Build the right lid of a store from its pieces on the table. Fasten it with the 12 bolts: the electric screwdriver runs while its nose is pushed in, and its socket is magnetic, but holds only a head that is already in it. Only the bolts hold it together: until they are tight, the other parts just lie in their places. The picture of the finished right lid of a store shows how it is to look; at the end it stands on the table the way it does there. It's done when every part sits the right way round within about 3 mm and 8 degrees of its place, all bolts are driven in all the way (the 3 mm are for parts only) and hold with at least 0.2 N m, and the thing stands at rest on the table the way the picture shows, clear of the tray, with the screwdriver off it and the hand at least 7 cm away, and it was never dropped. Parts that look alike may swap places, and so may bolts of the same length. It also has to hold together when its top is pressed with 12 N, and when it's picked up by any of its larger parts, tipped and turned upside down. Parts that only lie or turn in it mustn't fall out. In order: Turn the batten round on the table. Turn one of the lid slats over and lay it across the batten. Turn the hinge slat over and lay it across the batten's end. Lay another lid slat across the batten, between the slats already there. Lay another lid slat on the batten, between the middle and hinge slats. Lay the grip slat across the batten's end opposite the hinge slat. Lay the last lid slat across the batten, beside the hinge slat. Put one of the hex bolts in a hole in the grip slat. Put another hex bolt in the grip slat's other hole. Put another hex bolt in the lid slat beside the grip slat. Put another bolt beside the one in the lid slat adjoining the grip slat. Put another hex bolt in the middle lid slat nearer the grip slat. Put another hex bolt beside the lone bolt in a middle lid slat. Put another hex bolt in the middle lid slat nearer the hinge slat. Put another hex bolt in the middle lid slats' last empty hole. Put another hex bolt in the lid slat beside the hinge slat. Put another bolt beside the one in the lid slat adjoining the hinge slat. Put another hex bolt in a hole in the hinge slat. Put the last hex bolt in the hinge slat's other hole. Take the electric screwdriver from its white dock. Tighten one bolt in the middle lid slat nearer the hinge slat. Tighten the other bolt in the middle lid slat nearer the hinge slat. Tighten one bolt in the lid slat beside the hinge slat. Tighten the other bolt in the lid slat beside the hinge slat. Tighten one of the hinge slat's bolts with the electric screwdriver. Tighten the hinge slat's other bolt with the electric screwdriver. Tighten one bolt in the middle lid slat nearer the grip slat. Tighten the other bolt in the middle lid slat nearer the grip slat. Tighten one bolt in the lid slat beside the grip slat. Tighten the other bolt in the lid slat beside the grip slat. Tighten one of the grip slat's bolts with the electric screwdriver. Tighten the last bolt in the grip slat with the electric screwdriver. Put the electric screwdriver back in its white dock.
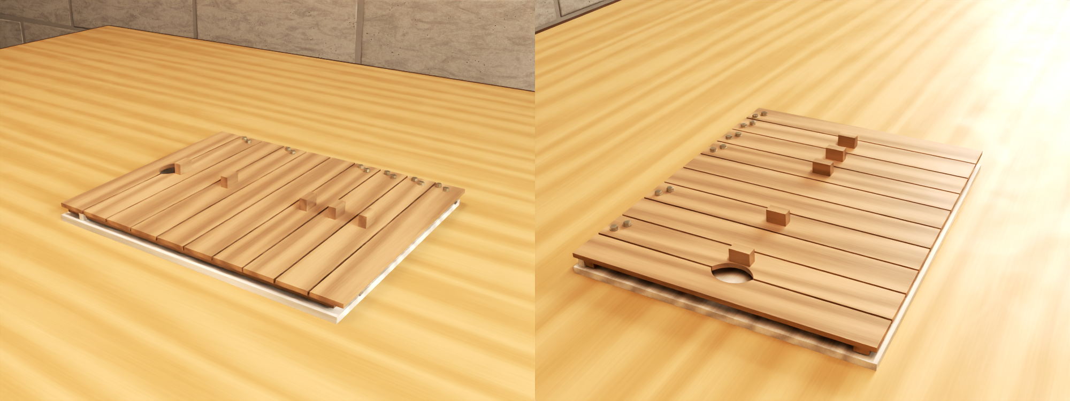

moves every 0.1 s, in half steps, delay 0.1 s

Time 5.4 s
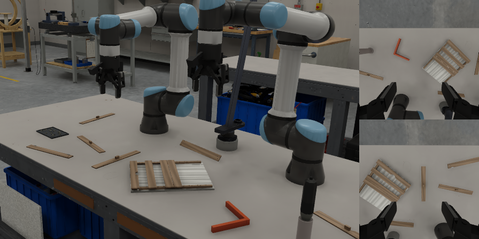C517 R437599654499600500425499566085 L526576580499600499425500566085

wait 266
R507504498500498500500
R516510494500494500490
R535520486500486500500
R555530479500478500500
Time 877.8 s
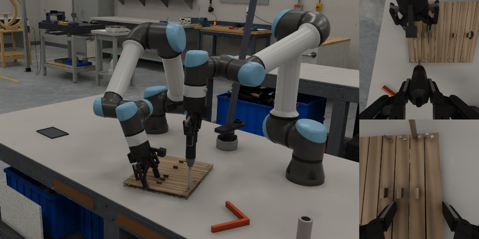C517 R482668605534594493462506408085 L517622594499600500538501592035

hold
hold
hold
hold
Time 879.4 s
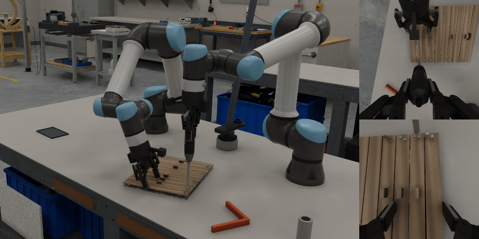C517 R482668605534594493462506408085 L515617593499600499538501592035

L499504498
hold
hold
hold
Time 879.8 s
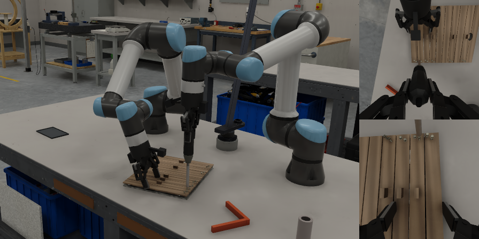C517 R482668605534594493462506408085 L515618592499600499538501592035

hold
hold
hold
hold
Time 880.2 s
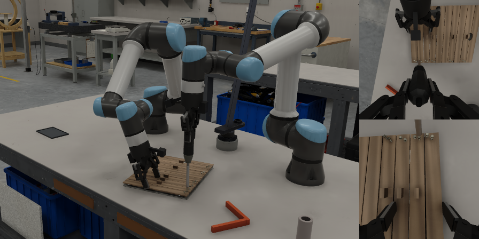C517 R482668605534594493462506408085 L515618592499600499538501592035

hold
hold
hold
hold
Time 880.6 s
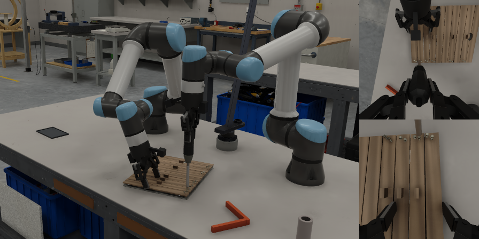C517 R482668605534594493462506408085 L515618592499600499538501592035

hold
hold
hold
hold
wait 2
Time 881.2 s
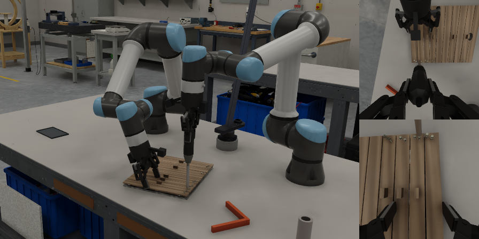C517 R482668605534594493462506408085 L515618592499600499538501592035

hold
hold
hold
hold
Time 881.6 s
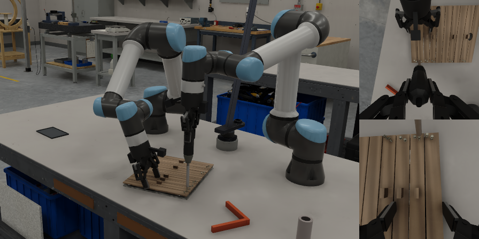C517 R482668605534594493462506408085 L515618592499600499538501592035

hold
hold
hold
L498502499
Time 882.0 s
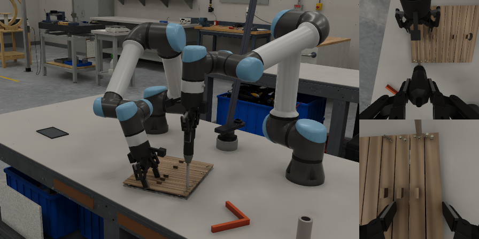C517 R482668605534594493462506408085 L515618592499600499538501592035

L498506499
L500506500
L500504500
hold
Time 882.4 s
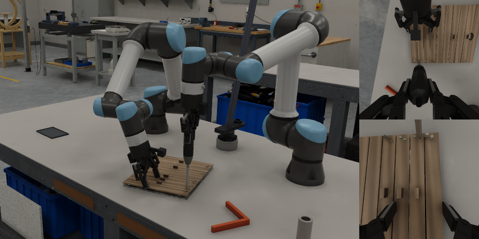C517 R482668605534594493462506408085 L514619592499600499538501592035

L499500498
L501500498
L504500501
L503500503
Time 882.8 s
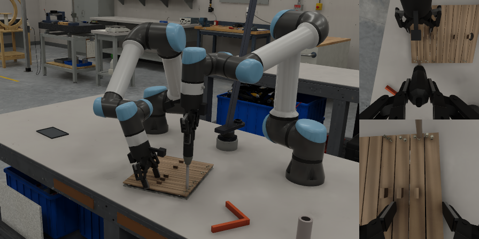C517 R482668605534594493462506408085 L515619592498600499538501592035

L499500504
L495500503
hold
L499498498
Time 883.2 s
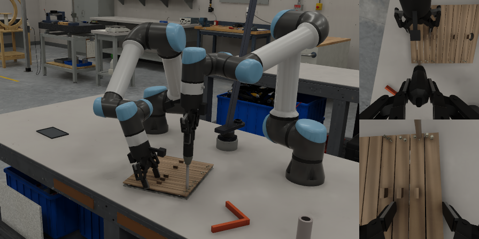C517 R482668605534594493462506408085 L514619592499600499538501592035

L501498498
L501502498
L500504500
L500506500
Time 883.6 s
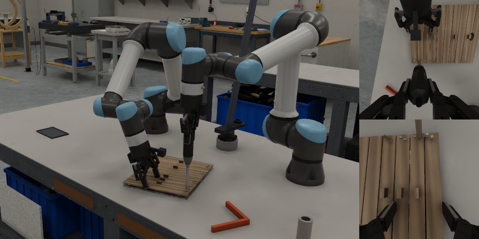C517 R482668605534594493462506408085 L514620592499600499538501592035

L500506500
L500506500
L502506501
L502508501
